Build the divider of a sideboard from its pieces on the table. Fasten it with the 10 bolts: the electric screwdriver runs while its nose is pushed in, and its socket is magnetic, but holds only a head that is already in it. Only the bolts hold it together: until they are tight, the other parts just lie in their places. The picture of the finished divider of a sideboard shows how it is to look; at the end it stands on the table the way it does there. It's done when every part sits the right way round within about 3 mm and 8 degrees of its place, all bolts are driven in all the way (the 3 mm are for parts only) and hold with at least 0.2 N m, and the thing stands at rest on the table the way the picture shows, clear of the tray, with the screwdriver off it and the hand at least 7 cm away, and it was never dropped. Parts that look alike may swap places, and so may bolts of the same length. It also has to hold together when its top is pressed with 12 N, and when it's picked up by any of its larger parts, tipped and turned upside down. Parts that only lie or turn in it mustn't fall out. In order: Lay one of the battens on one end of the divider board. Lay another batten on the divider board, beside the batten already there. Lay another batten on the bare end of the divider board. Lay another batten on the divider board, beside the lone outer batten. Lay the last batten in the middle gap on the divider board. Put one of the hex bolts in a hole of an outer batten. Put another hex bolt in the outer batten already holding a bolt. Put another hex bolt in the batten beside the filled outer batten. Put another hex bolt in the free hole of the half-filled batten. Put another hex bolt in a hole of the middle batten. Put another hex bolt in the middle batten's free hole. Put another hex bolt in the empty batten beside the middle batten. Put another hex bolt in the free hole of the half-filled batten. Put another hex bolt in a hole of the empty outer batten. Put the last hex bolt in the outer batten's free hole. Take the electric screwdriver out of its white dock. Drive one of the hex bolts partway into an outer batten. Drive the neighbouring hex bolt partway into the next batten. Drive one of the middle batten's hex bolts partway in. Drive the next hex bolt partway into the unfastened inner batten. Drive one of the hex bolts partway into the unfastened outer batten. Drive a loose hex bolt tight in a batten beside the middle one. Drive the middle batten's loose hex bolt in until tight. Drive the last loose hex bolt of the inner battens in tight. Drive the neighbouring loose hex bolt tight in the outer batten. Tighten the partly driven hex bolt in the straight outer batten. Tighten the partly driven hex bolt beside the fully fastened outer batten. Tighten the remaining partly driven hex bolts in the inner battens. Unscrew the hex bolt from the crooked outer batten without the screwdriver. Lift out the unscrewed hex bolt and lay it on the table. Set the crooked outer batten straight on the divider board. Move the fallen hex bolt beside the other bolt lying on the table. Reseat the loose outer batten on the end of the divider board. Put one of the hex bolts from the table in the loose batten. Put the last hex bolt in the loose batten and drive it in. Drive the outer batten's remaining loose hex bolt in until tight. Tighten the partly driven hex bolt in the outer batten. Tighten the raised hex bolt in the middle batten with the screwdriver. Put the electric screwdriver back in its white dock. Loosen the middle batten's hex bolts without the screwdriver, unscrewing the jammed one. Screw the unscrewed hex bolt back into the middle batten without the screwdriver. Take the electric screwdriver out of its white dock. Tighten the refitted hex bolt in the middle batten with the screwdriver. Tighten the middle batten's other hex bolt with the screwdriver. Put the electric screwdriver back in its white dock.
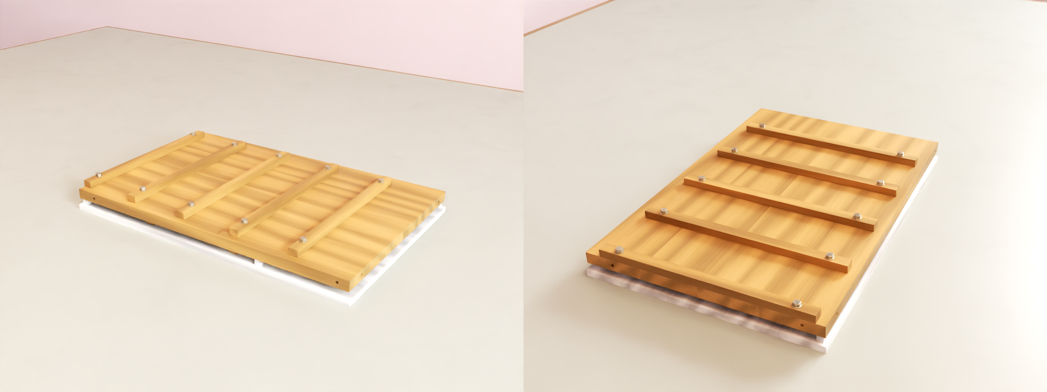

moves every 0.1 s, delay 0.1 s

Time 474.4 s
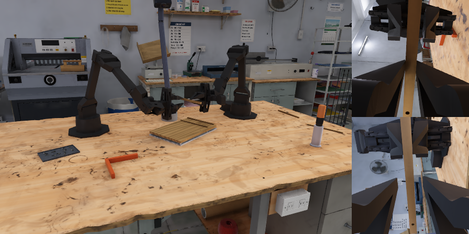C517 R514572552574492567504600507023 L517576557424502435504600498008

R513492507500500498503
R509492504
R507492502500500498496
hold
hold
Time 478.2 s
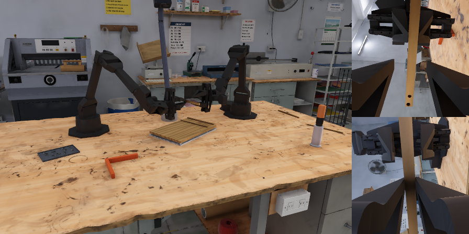C517 R515572552573494568502600507008 L520577560424502435505600498030

R482500504485488518500 L548493509504491498500
R485504512481486521500 L558497498508486496504
R485507514478487524500 L567500488511481495500
R485510515476488524500 L573502483513479494500
R485511515474490524500 L575503484514477495500
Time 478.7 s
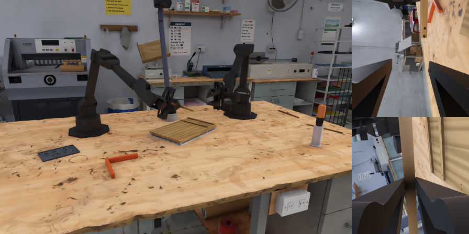C517 R507580554557529577469594488008 L541579561436514425510599510034

R486512514472492523500 L577503487515477495503
R486512512471494522500 L577504491515476497500
R485512511469495521500 L577504495515476498500
R484513510468496520500 L577505499515475499500
R482514509468496519500 L577505502515475499503
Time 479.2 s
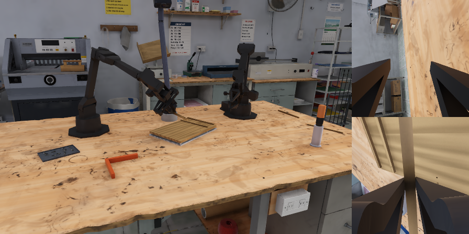C517 R500591560530571564439566455008 L571583557464536414509593535037

R482515508467496516500 L577503504515475499500
R483514506466496514500 L577501506514476499500
R484512504466496511500 L577499509514476499500
R484511504468496508500 L575498511514476499503
R488506502474497505500 L575498515515474501500
